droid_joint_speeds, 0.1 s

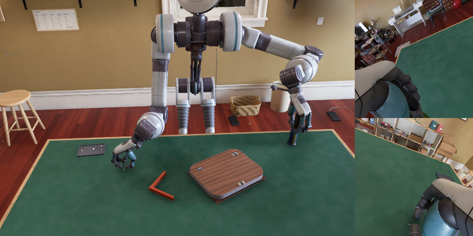R joints 37 5 6 103 -37 -110 86, 637 -417 774, 14 -3 -99, -27 -96 -1, 2, tips 24 42 133, 27 74 135, 9 54 92. L joints 34 72 -14 126 42 -80 63, 602 442 966, 0 0 -100, -92 -39 0, 22, tips 25 -37 153, 33 -79 154, 8 -80 154. Torso joints 475. Base. Camera 1793 -144 1795, -85 0 -53, 2 100 -3

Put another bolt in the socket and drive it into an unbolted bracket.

[-0.02, -0.08, 0.07, -0.07, -0.06, 0.12, 0.31, 0.98, 0.000, 0.000, 0.000, 0.000, 0.000, 0.000, 0.000, 0.000, 0.000, 0.00, 0.00, 0.00, 0.00, 0.00, 0.00, 0.00, 0.94, 0.000, 0.000, 0.000, 0.000, 0.000, 0.000, 0.000, 0.000, 0.000, 0.000, 0.000, 0.000, 0.00]
